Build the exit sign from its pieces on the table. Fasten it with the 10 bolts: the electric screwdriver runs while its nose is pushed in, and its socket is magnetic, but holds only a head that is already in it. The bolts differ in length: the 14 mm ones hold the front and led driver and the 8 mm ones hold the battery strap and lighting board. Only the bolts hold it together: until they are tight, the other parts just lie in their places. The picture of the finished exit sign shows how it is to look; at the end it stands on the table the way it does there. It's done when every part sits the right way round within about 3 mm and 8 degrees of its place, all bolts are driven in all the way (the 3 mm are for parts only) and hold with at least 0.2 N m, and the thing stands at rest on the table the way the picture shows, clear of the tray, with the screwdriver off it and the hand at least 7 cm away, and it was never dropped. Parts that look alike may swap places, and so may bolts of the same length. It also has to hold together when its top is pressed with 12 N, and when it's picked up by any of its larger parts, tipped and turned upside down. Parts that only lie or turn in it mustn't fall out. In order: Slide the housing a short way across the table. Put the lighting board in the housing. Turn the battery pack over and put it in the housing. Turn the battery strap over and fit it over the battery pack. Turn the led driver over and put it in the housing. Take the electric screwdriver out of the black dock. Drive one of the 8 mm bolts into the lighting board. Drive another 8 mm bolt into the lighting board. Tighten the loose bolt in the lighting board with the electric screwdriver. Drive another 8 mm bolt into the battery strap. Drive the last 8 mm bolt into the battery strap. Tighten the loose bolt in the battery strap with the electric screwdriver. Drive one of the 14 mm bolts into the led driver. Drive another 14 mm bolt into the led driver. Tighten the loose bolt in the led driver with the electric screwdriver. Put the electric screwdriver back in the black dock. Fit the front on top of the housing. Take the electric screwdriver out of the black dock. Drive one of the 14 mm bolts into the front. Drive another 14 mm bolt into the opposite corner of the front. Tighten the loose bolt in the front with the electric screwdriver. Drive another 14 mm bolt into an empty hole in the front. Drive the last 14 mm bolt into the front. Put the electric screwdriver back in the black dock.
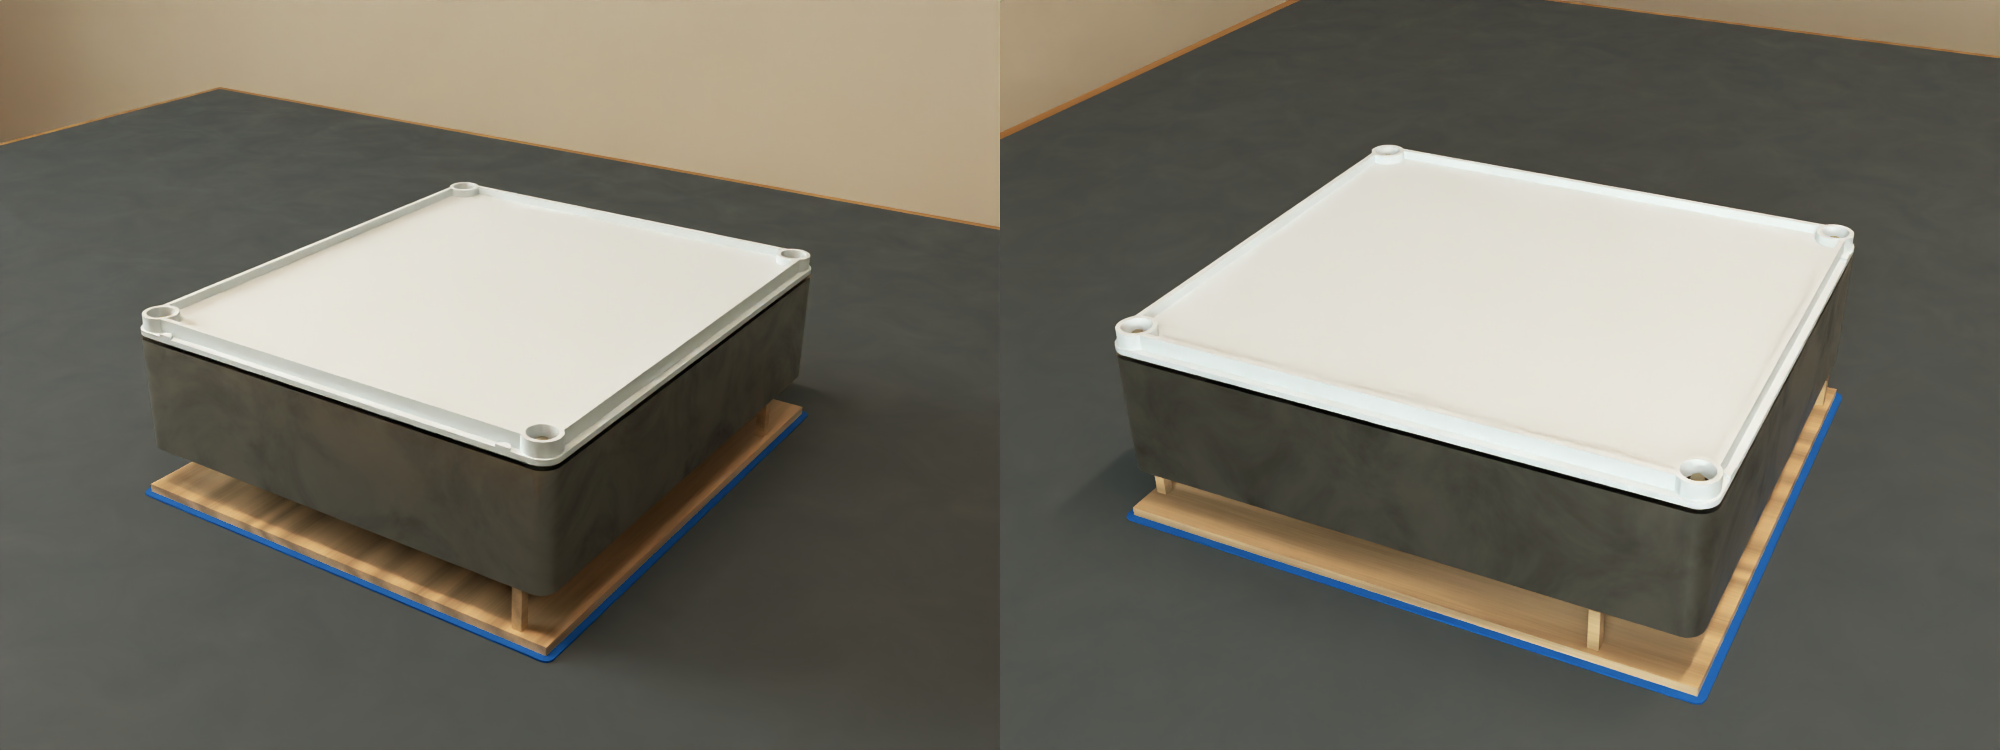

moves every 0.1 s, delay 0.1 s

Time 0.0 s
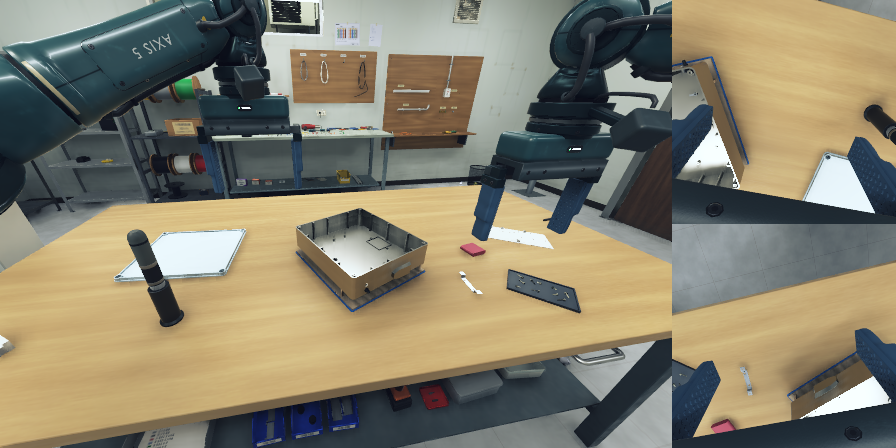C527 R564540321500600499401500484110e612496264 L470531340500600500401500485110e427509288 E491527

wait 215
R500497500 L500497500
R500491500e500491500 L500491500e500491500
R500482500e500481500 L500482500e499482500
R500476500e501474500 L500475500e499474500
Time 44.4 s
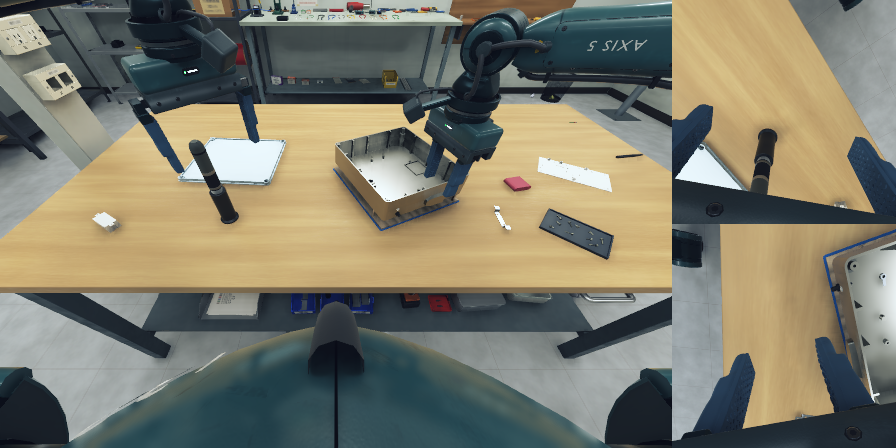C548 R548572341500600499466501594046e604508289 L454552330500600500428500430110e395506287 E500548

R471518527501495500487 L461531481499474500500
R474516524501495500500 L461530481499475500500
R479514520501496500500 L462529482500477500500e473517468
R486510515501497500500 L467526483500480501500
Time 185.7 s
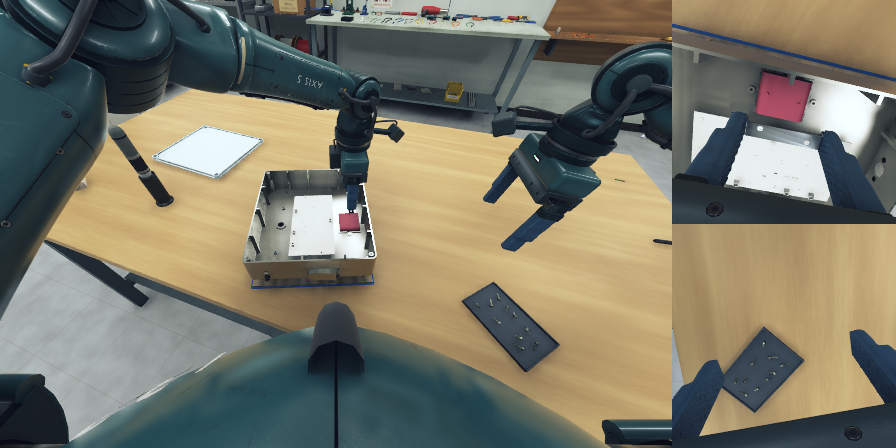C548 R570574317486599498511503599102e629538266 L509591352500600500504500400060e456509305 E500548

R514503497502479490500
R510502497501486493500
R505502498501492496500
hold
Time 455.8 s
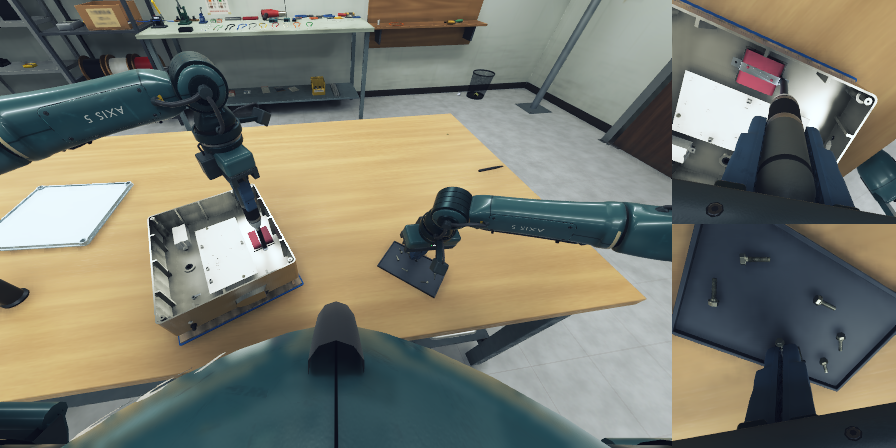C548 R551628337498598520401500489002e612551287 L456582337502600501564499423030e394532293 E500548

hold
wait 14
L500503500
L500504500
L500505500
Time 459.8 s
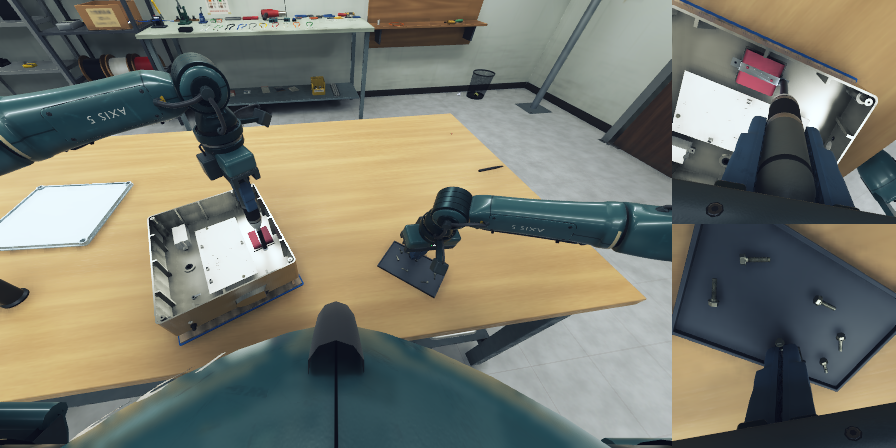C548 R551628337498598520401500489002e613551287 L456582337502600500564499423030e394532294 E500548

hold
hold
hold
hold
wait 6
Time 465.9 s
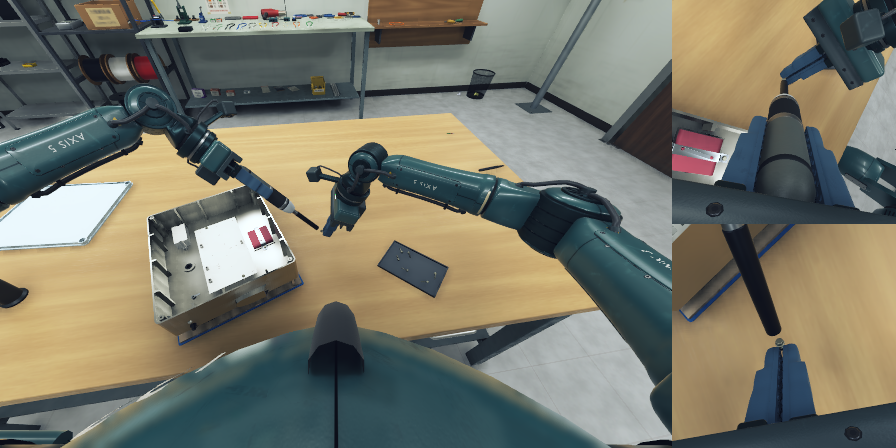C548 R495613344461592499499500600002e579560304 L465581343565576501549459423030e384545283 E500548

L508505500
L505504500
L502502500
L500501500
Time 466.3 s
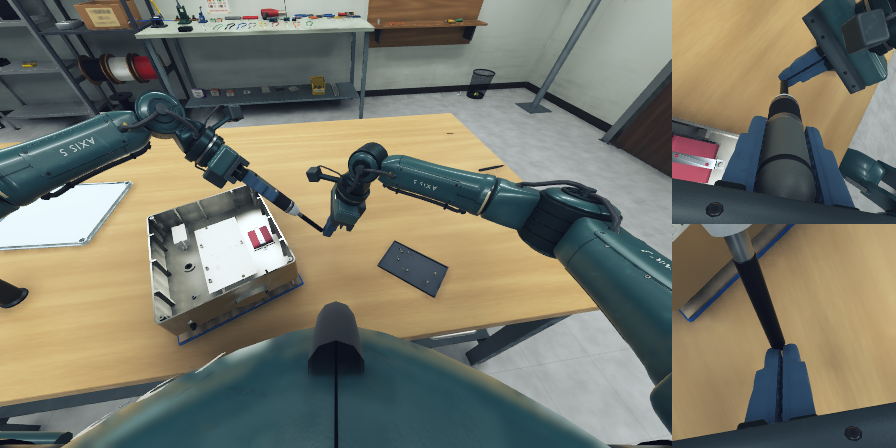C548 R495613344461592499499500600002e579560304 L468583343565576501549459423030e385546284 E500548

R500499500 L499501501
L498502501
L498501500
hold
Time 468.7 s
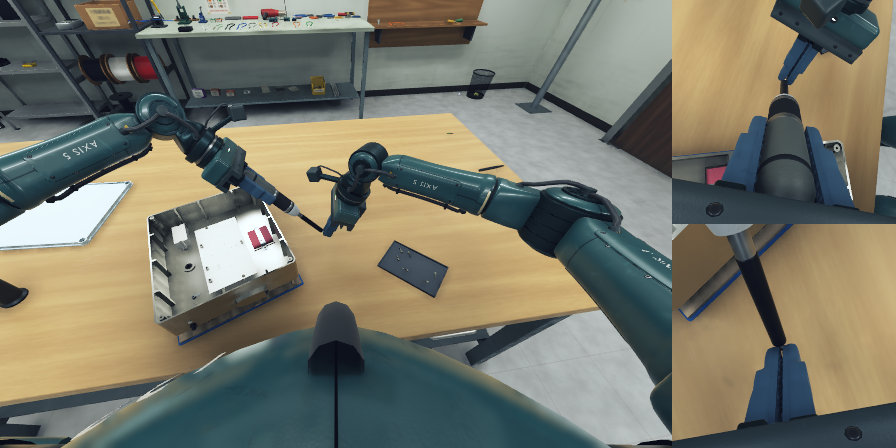C548 R495613344462592499499500600002e579560304 L468583344565576501516487402030e386548284 E500548

L500499501522526499500
L500499501522526499500
L501498500522526500500
L501498501522526500500
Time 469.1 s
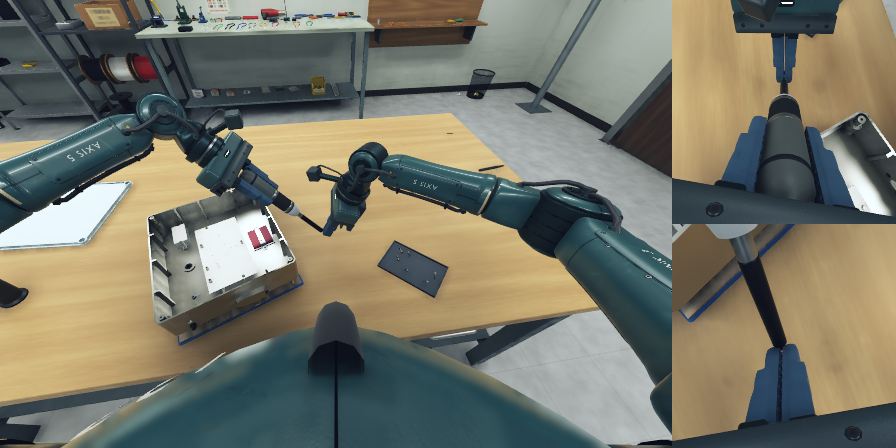C548 R495613344461592499499500600001e580560304 L468583344565576500479518404030e386550284 E500548

L500499501522526499500
L500499501521525499500e501501501
L500499501514516499500
hold
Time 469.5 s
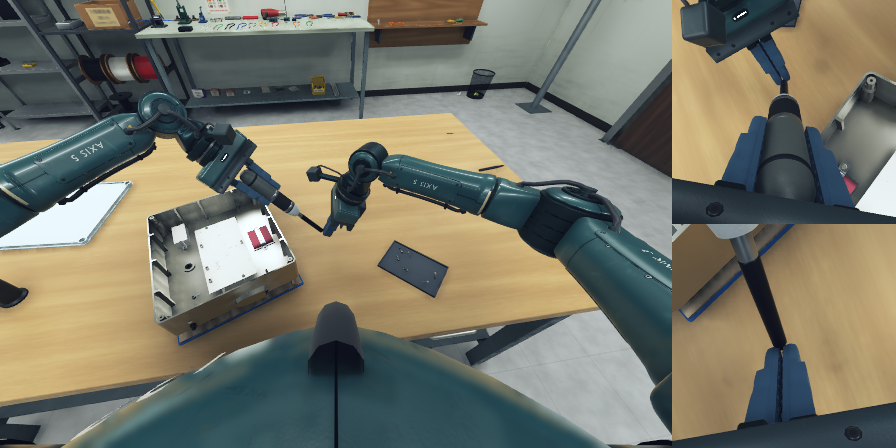C548 R495613344461592499499500600001e579560304 L468583344565576499447544427030e387551285 E500548

L500499500501501499500
L500499500
hold
hold
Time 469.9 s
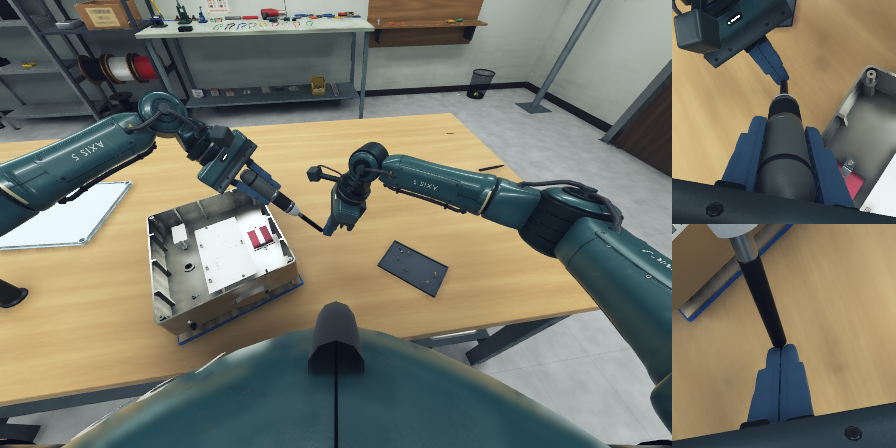C548 R495613344461592499499500600000e580560304 L468583344565576499446546429030e387551285 E500548

hold
hold
hold
hold
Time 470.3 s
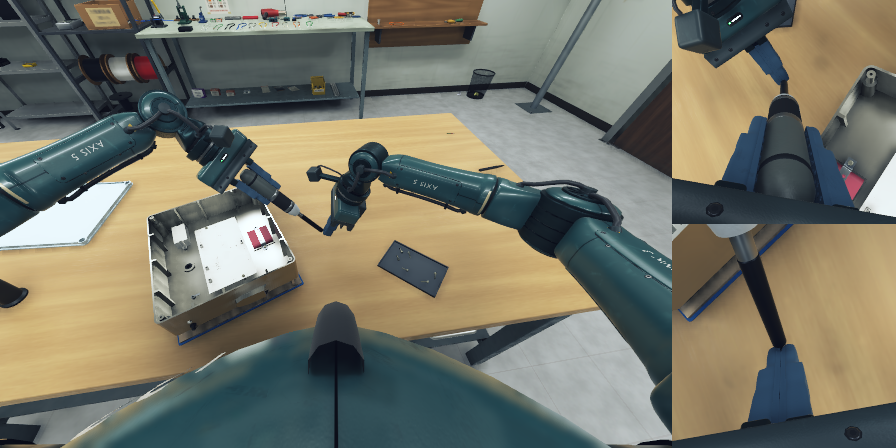C548 R495613344461592499499500600000e579560304 L468583344565576499446546429030e387551285 E500548

hold
hold
hold
hold
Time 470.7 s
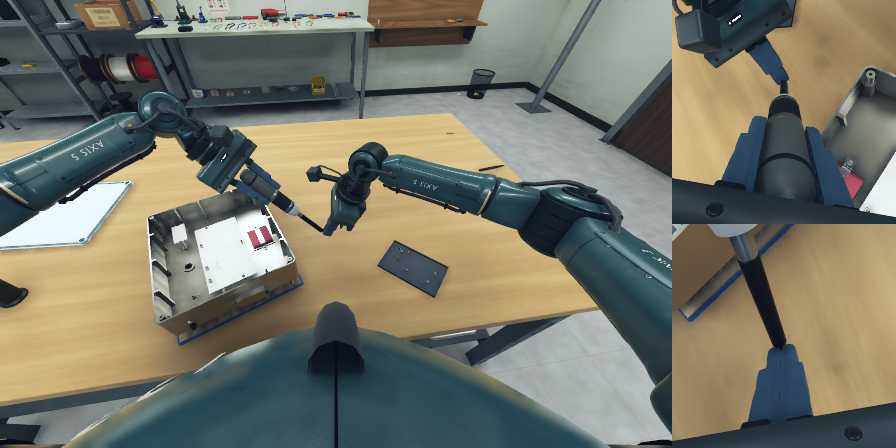C548 R495613344462592499499500600000e579560304 L468583344565576499446546429029e387551285 E500548

hold
L501499500499497499500
R500500500 L500499500500500499500
hold
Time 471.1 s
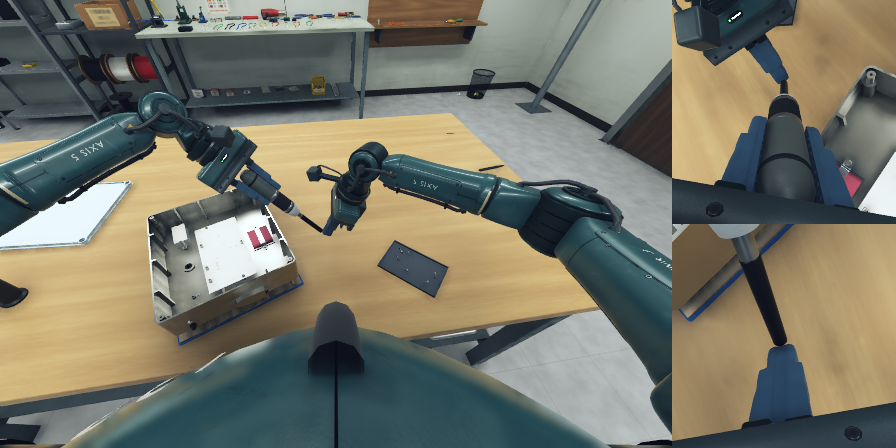C548 R495613344461592499499500600000e579560304 L468583344564576500447544428030e387551285 E500548

hold
hold
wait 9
R500500500500500500514
R500500500500500500510
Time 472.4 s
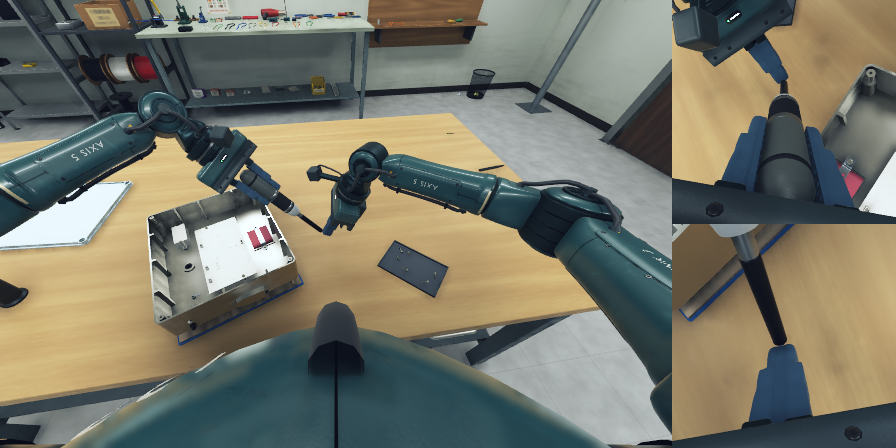C548 R495613344461592499499500600000e579560304 L467583345565576499446545429030e387551285 E500548

hold
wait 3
L499499500
L498498500
L497496500500500500500
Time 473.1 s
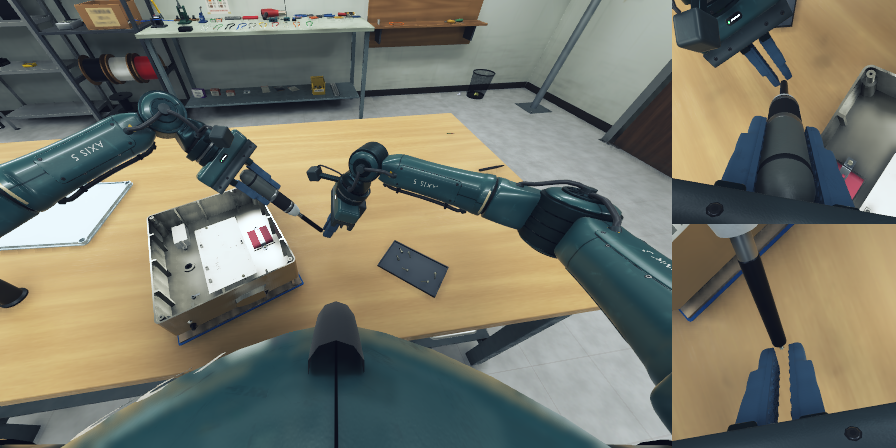C548 R495613344461592499499500600010e579560304 L467583344565576499446546429030e387551285 E500548

L496493500
L494491499
L493491499
L494493499
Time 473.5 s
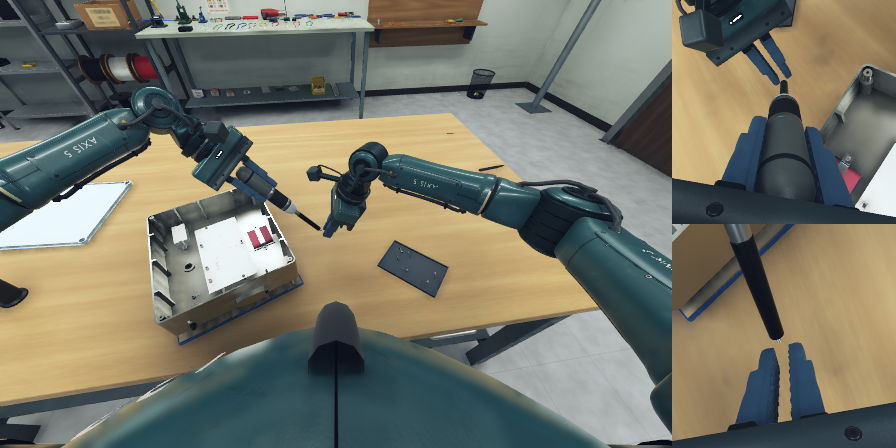C548 R495613344461592499499500600010e579560304 L466581344565576499446545429030e386550284 E500548

L496496500
hold
L500499500
hold
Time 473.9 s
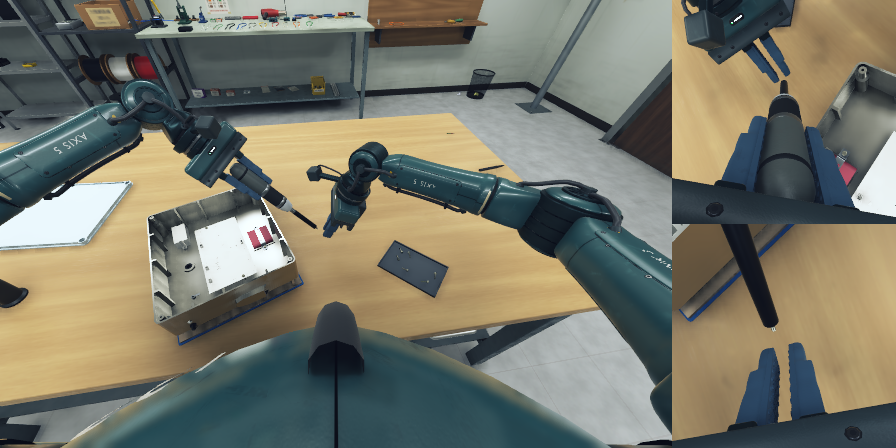C548 R495613344461592499499500600010e579560304 L464579344565576499446545429030e386549284 E500548

hold
hold
hold
hold
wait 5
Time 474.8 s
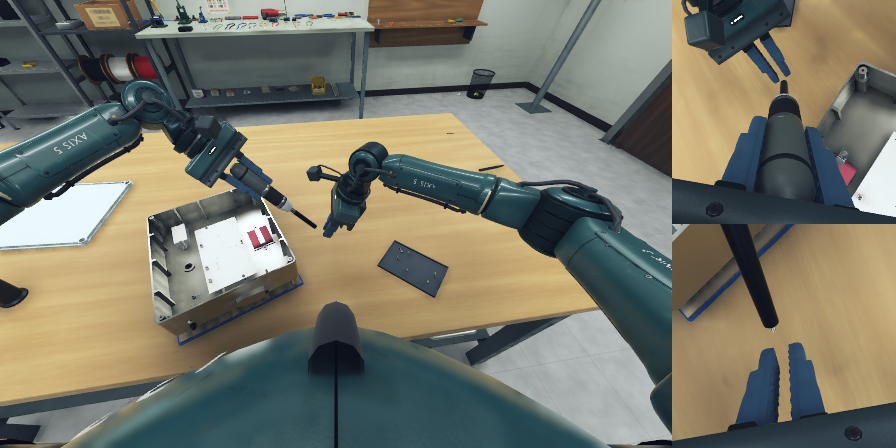C548 R495613344461592499499500600010e579560304 L464579344565576499446545429030e386549284 E500548

hold
hold
hold
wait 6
R502499500500501500500 L499497500499499500500
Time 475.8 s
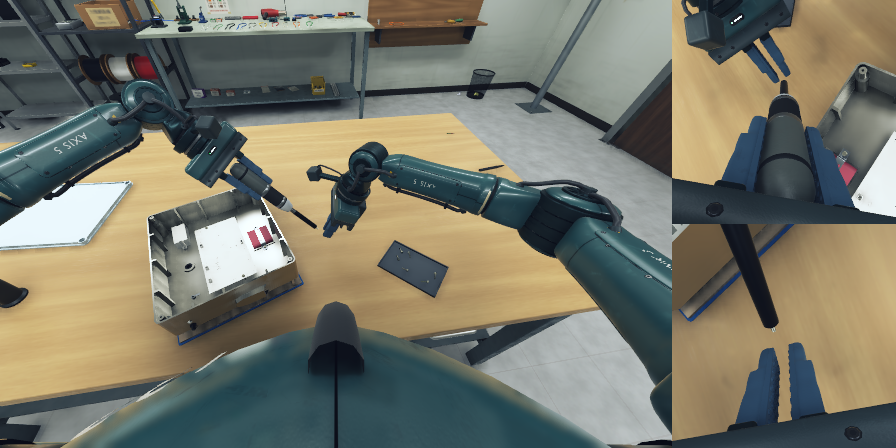C548 R495613344461592499499500600010e579560304 L464579344565576499446545429030e386549284 E500548

R505497499499502499500 L496494500499498501500
R511495498498506498500 L494488501496495503500
R517495497496511497500 L494483501493490506500
R526498495494518495500 L493476502490484509500
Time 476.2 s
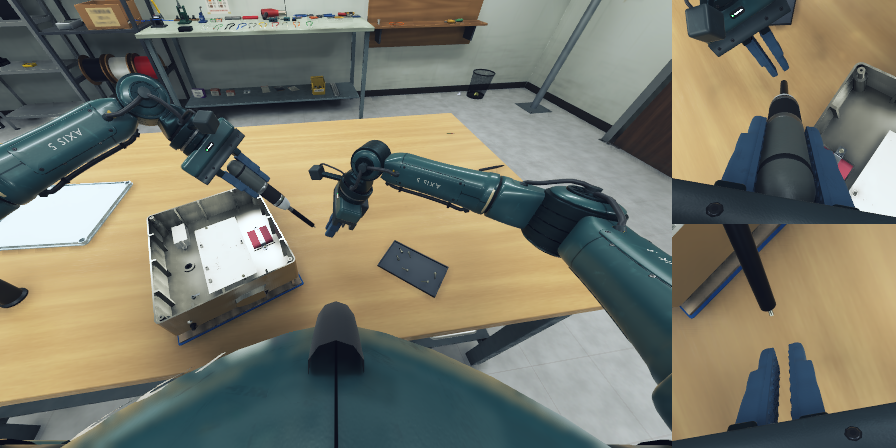C548 R497612344463593499503502600010e581559304 L463577344563577499447542426030e386548284 E500548

R534501493492526494500 L492470502487478512500
R540504491491532492500 L491466502484473514500
R545508490489537491500 L492465503484469515500
R547511489490540490500 L491466506485466516500
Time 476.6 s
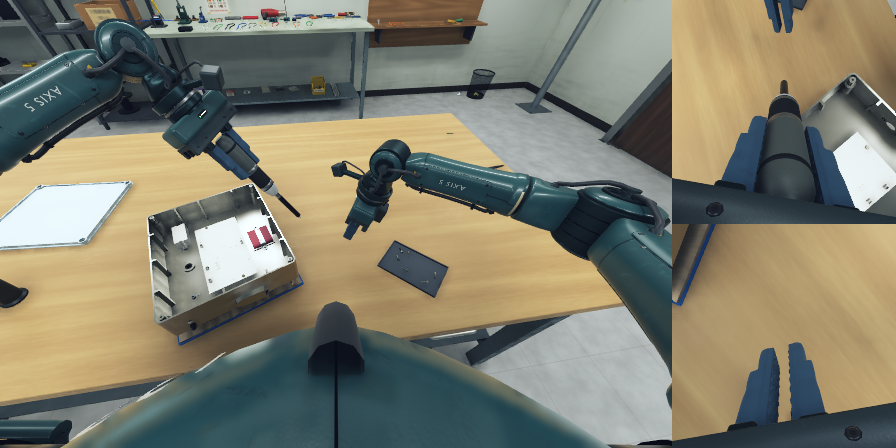C548 R511612341471596501538510592010e590558301 L459566345549587501467519407030e388539288 E500548

R549513488491542489500 L488470508487464517500
R547513488492542490500 L485478509489464517500
R544512488494541490500 L483490510491464516500
R538511489496536491500 L484504511493466514500
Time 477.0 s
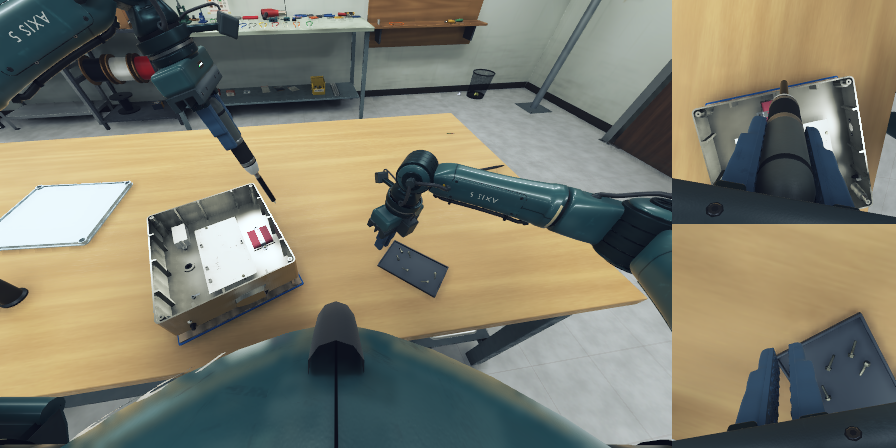C548 R531617337486599501584511553010e601558295 L454554348526597502515498401030e395527293 E500548

R533509491497531492500 L486516511496470513500e509493505
R526507494498523494500 L488526509497476511500
R519504496499516496500 L491533506499483508500
R511502498500509497500 L494535503499490504500
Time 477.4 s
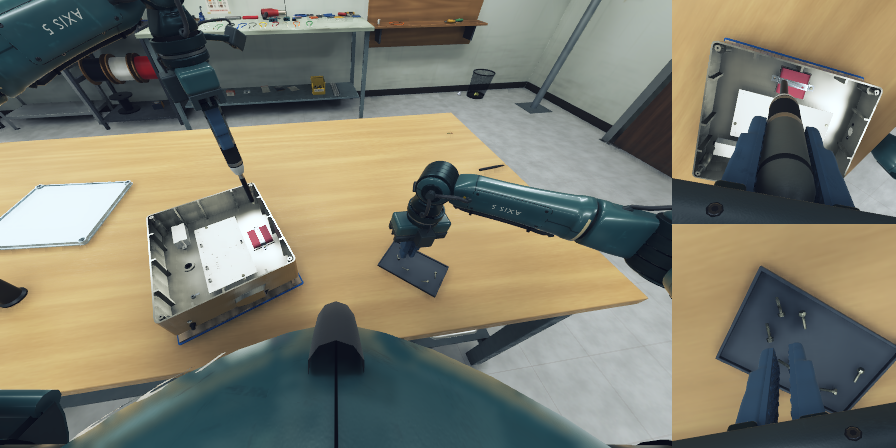C548 R545621333497600501599502510010e607558290 L448559353506600501556498417030e399523296 E500548

L498533501500495502500
R501500500 L500528500
L501523500
L501515499
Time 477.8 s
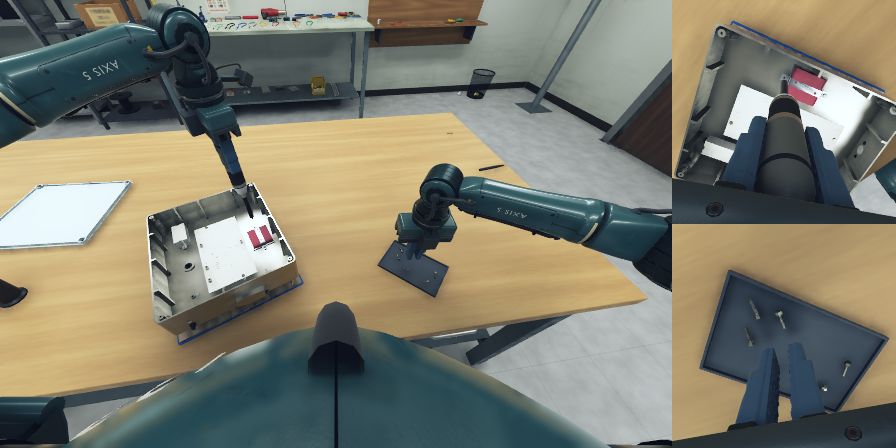C548 R548621332500600501600500502010e608558289 L447573353501600501564500424030e398529296 E500548

R500500500 L500508499
L500502500
L500500500
hold
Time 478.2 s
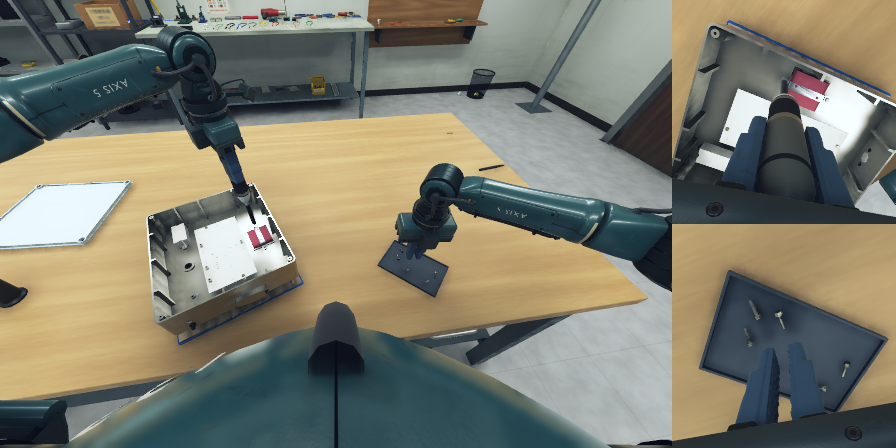C548 R548621332500600501600500502010e608558289 L447578353501600501564500423030e398531296 E500548

hold
hold
hold
hold
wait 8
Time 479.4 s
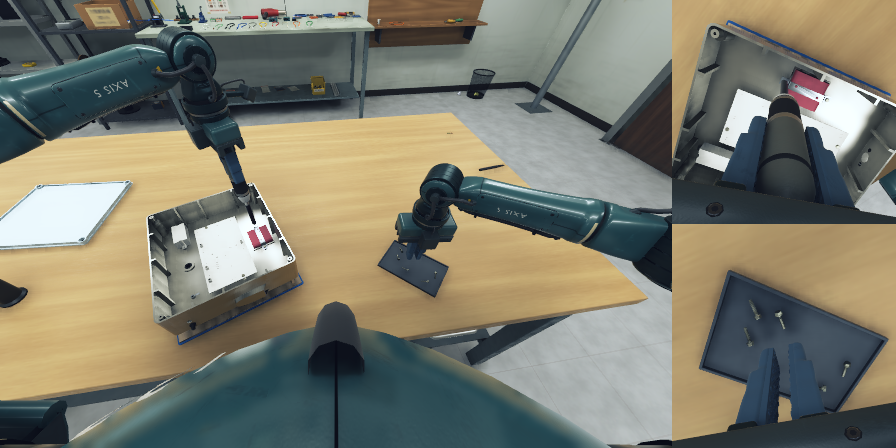C548 R548621332500600501600500502010e608558289 L447578353501600501564500423030e398531296 E500548

hold
hold
hold
hold
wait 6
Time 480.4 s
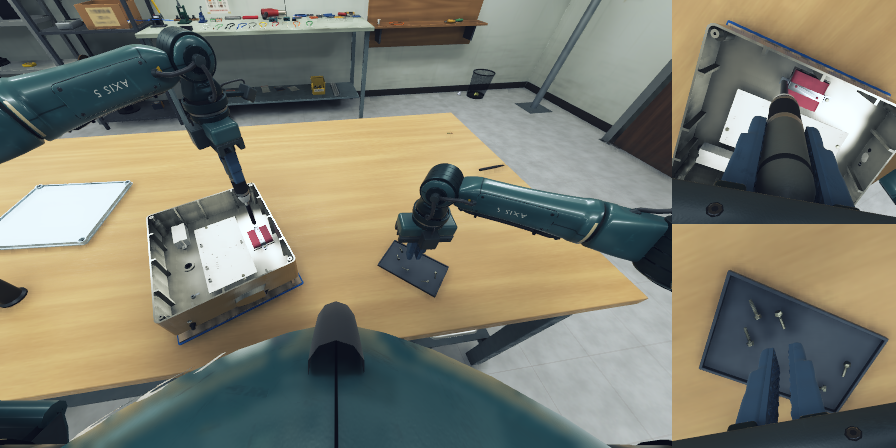C548 R548621332500600501600500502010e608558289 L447578353501600501564500423030e398531296 E500548

hold
hold
hold
hold
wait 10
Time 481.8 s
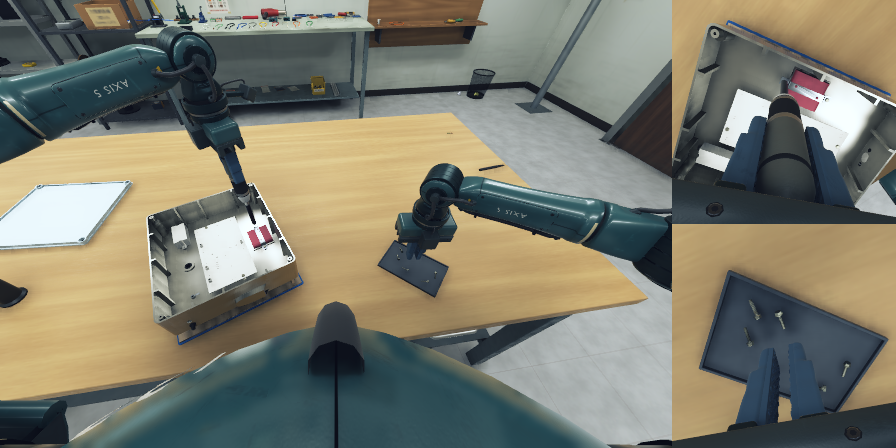C548 R548621332500600501600500502010e608558289 L447578353501600501564500423030e398531296 E500548

hold
hold
hold
hold
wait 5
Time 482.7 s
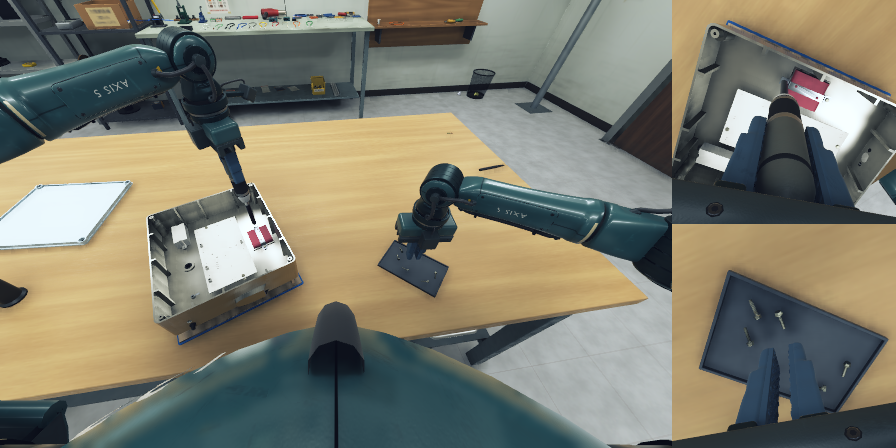C548 R548621332500600501600500502010e608558289 L447578353501600501564500423030e398531296 E500548

hold
hold
hold
hold
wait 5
